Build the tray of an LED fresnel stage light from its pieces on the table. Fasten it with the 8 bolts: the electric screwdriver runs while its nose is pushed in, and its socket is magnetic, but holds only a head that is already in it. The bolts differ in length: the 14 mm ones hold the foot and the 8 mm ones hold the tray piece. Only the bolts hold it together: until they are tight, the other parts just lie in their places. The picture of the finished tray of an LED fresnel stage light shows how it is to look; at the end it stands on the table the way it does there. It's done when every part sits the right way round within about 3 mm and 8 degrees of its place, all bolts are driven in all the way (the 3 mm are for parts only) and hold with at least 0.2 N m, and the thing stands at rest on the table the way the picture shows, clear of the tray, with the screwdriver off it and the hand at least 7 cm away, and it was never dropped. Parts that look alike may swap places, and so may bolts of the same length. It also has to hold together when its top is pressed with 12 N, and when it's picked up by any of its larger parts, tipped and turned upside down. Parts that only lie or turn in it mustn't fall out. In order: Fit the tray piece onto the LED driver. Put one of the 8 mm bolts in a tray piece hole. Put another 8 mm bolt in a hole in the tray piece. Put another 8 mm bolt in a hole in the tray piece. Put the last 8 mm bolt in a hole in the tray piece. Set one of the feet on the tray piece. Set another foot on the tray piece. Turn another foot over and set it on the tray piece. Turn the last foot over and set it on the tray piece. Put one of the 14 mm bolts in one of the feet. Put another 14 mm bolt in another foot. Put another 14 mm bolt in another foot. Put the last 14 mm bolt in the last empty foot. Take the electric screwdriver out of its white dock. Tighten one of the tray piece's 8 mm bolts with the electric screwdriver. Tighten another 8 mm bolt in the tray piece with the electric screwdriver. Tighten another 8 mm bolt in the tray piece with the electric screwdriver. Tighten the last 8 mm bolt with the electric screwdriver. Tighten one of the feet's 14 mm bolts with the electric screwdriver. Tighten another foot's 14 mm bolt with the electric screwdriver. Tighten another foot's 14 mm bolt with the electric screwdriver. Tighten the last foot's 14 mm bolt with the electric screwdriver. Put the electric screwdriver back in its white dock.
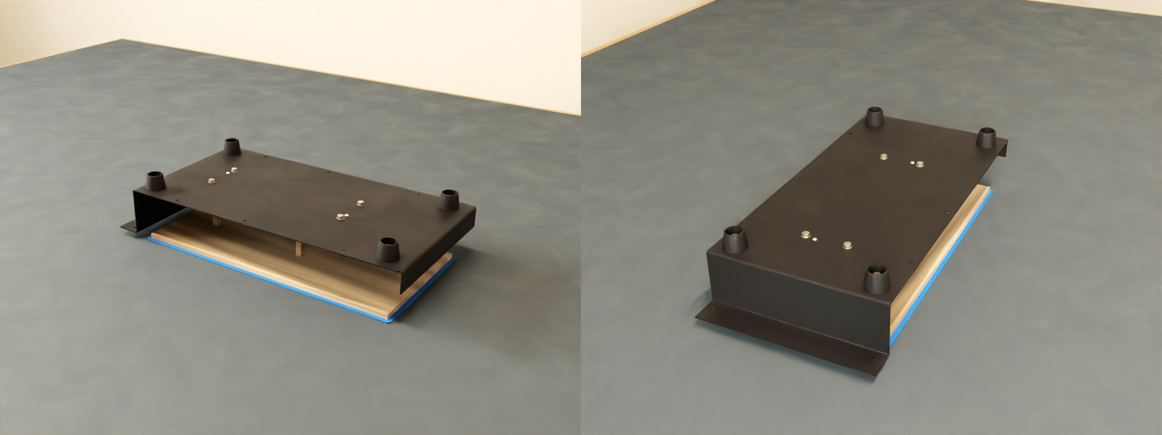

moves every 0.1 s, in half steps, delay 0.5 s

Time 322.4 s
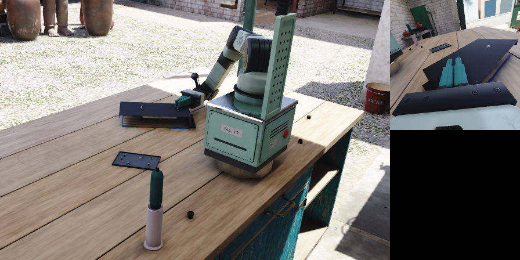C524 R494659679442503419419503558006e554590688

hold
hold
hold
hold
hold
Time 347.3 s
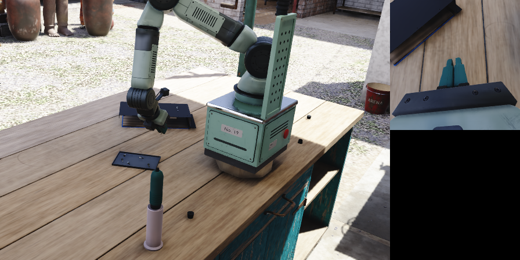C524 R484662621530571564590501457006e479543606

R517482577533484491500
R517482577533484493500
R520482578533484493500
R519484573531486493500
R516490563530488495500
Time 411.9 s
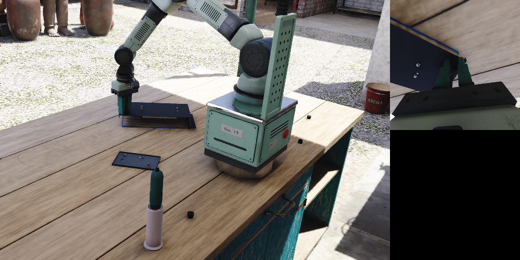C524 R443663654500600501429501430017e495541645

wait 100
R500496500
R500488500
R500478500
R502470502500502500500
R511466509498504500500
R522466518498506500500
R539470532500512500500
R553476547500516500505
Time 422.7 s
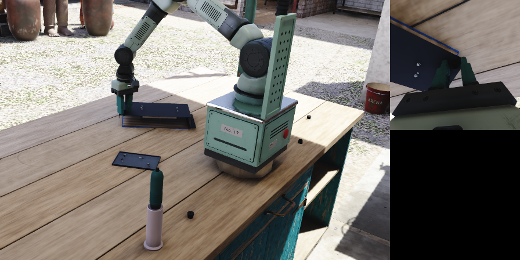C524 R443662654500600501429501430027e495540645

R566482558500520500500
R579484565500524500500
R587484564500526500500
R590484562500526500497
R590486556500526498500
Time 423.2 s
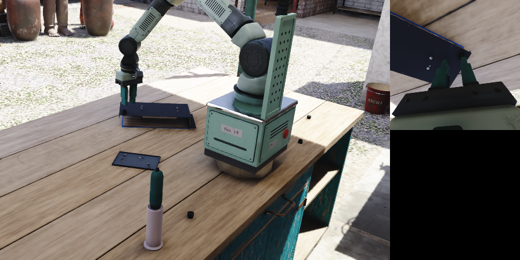C524 R448653658500600501425500434027e501533646

R594488553500528498500
R593492551500528500500
R597494551500530500500e563486524
R597496545500530500500
R600496541500530500500
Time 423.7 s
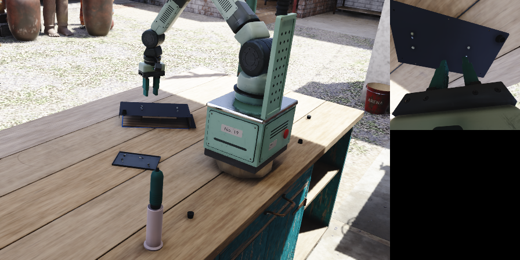C524 R469648675499600501413500452032e515525652

R602498532500530500500
R601500526500530500500
R603502522498532498500
R606506518498534498500
R605508508500532500500
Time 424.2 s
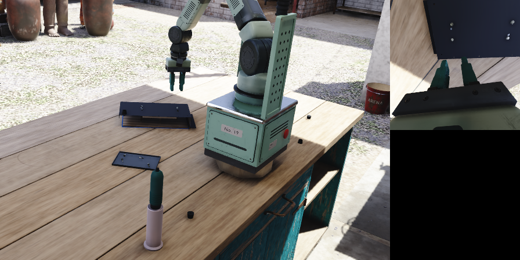C524 R492646688500600501403500474029e531521658

R604508498500532500500
R606508492500534500500
R607510484500534500500
R606512474500534500500
R601512468500532500500
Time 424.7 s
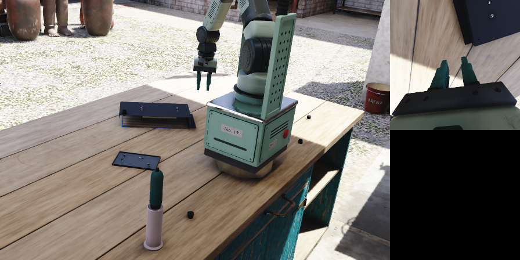C524 R524647696500600500400500507029e545518661

R599512464500530498500
R600512458500532498500
R594514453500530500500
R595518447500530500500
R591518443500528500500
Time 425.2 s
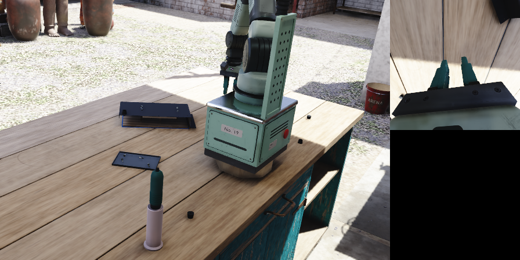C524 R549649694500600500406500535029e560516661

R591518441500528500500
R590520437500528500500
R584522436500526500500
R578522428500526500500
R575524424498526498500
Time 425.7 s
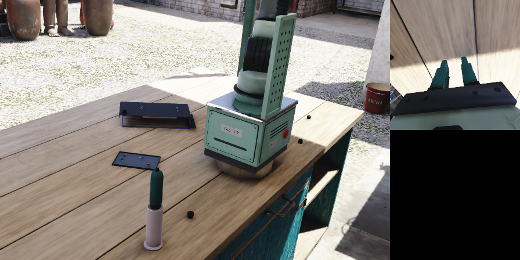C524 R576653683500600500420500561029e576516659

R572526429498522498500
R570530431500522500500
R555532441500518500500
R538534456500514500500
R523534472
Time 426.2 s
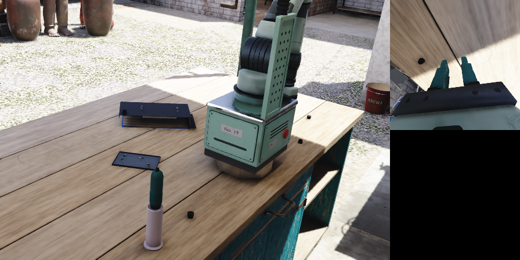C524 R602659664499600501441499581029e598519653

R513530485500504498500
R505522493
R500514500500502500500
hold
R500502500
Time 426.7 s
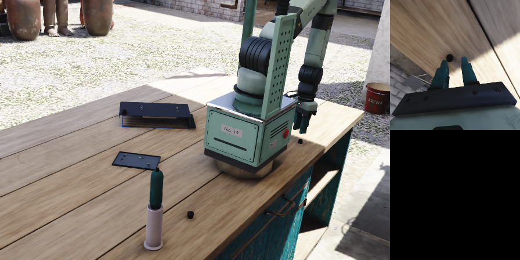C524 R618667647500600500457500590029e616527646

hold
hold
hold
hold
hold
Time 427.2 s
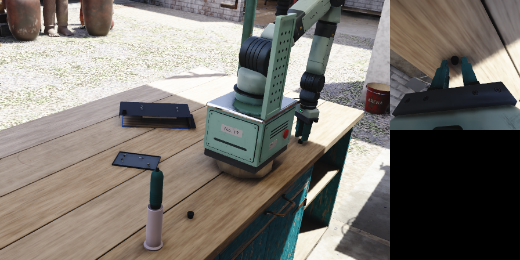C524 R620672645500600500459500591029e619532647

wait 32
R500504500
R500508500
R500512500
R500516500
R500514500e499516514
R498512500
R498506500
hold
R500500500500500500471
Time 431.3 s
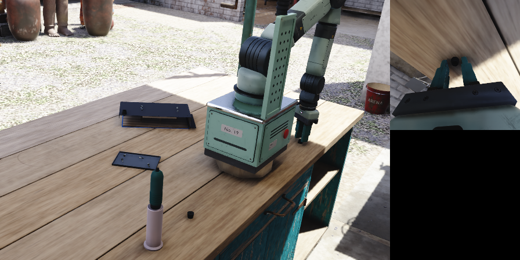C524 R620674645500600500459500591029e620534648

hold
hold
hold
hold
hold
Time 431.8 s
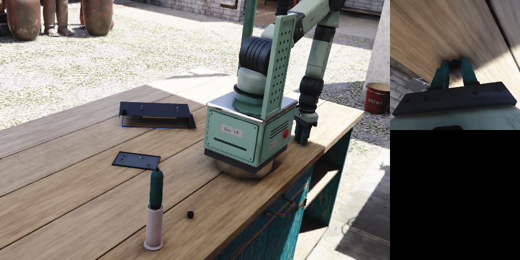C524 R620676645500600500459500591029e620536650

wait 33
R500498500
R500492498
R500484500500498500500
R496476504
R489468511498494500500
R480464522496486500500
R467462533496480500500
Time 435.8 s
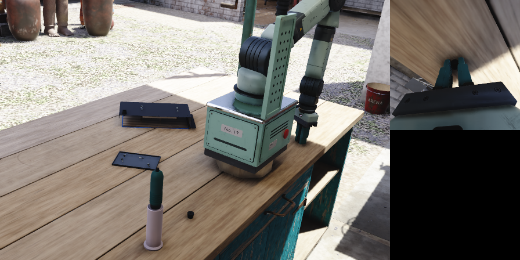C524 R620676645500600500459500591017e620536650

R452462543494474499500
R439464550494468499500
R429466553494466501500
R423470554494464501500
R419476552496462500500
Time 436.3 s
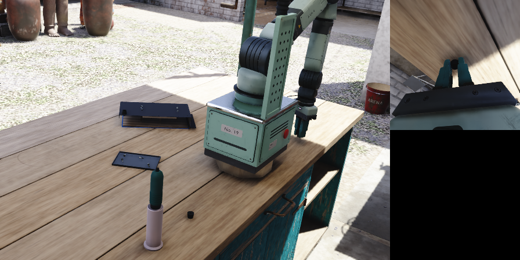C524 R618670647500600499455501589017e614529650

R416480546496464502500
R410482543498464502500
R405486537498464502500
R403488531498462502500
R400490526500462502500
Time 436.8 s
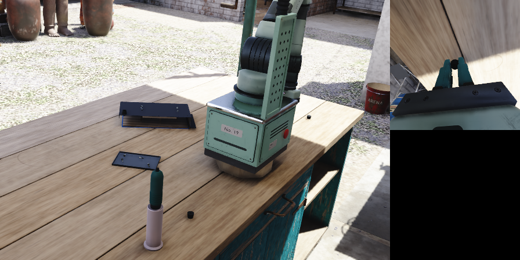C524 R602660659501600494432505573017e592520657

R399492520500464502500
R399492514500464504500
R398492508500464504500
R398494502502464504500
R401496495502464502500
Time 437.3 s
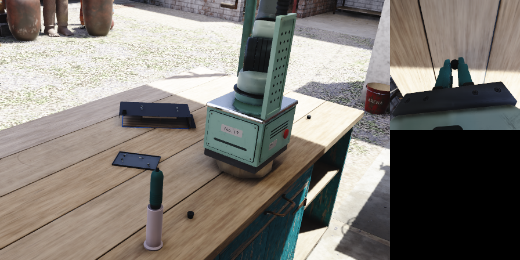C524 R575655672503600492410506542017e571517660

R400498487502464504500
R397500476502464504500
R396502468504464504500
R404506467504466504500
R412510466502468504500
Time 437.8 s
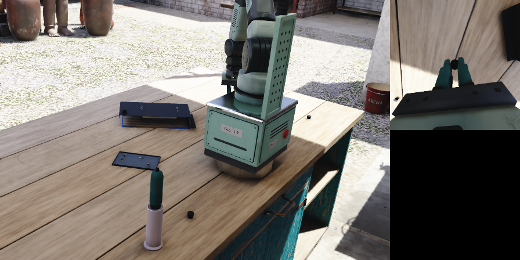C524 R548653675503600494400504509017e552515659

R425514467502472504500
R441518471502480504500
R460522478502486502500
R477524488502492502500
R491524495
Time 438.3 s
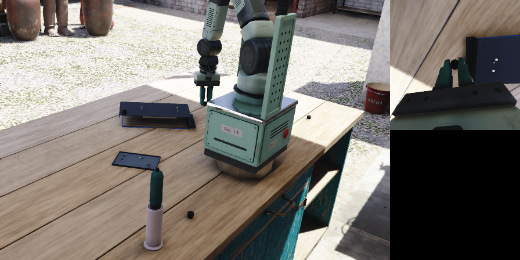C524 R521653668502600498403501476017e533516653

R498520500
R500514500
R500506502
hold
hold
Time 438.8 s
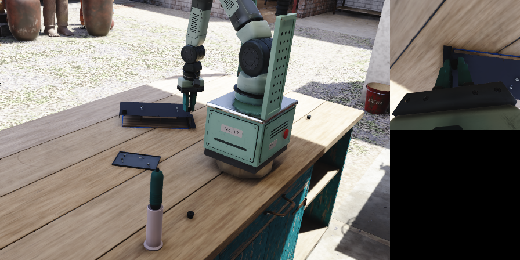C524 R506659661500600500409500459017e519520650

hold
hold
hold
hold
hold
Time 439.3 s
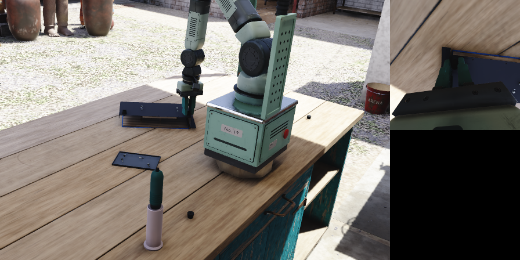C524 R506662661500600500409500459017e517523651

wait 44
R500504500
R498506498
R498506498
R500504500500500500515
R500502500500500500510
hold
hold
hold
hold
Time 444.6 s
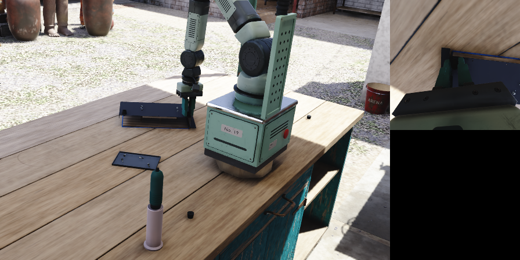C524 R506663661500600500409500459017e516523651

hold
hold
hold
hold
hold
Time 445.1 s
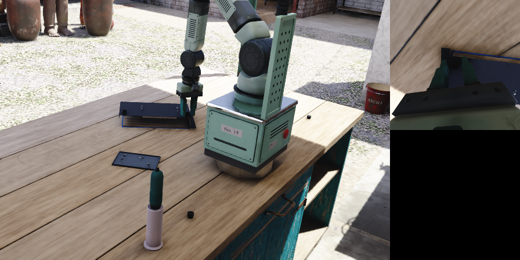C524 R506663661500600500409500459027e516524651

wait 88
R500494500
R500488500
R500480500
R502472504
R503464510500504500500
R508458517500510498500
R513454529500518498500e550468495
R516448543502524498505
R523450554502530498500
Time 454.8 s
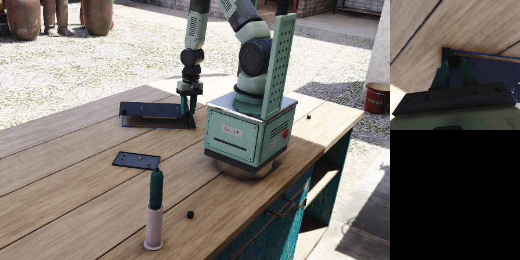C524 R506661661500600500409500459027e517522650

R532452561502536496500
R538458561502536496497
R542462560502536496500
R544466560502536496500
R546470560502538496500
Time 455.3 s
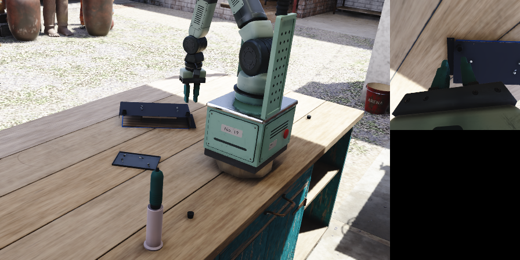C524 R508650666501600501405501468027e528513648

R550476556504538496500
R551482553504536496500
R555486553504536496500
R559490551504536496500
R563492548503538494500
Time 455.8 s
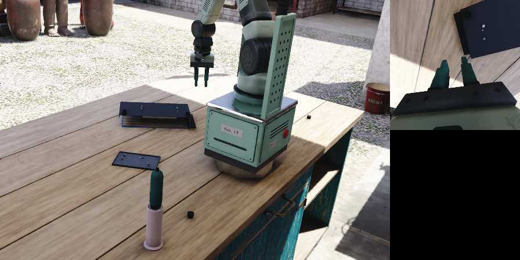C524 R519637684505600501400505504029e538509647

R564494544501538494500e518510520
R564496540502536496500
R568500540504538496500
R566504538503536494500
R572504537503536494500
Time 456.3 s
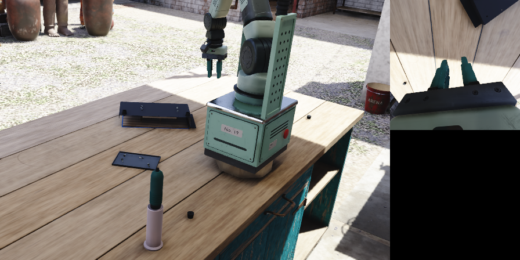C524 R533632699509600502408508539029e542509650

R573504533503536494500
R577504531505538493500
R581506526503538494500
R581510522504536496500
R582512520503536494500
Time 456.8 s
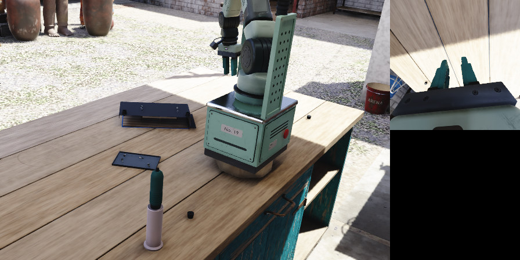C524 R551632710514599500428511569029e546513656

R582514518503536494500
R582516514503536494500
R583522510505536493500
R585526506505536491500
R585530504503536492500
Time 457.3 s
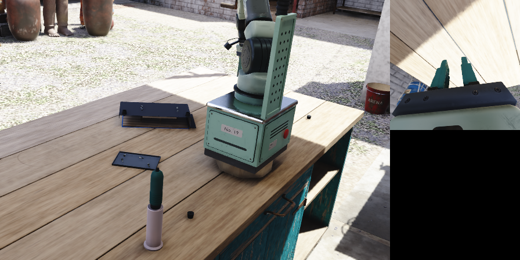C524 R572633718519598497457511589029e551519663

R588532500503538494500
R588534496503536494500e543540526
R589540489503536492500
R589544485503536492500
R587546484505536491500
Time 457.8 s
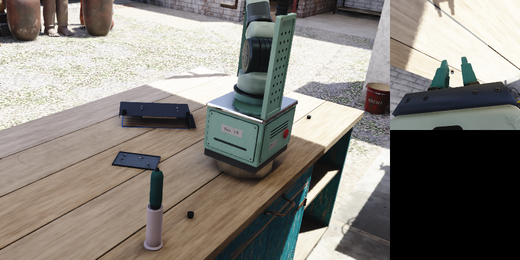C524 R595638722523597493490510599029e557527670

R585550482505536491500
R583554482503534492500
R573554483503530494500
R559554482501524494500
R543552486501518494500
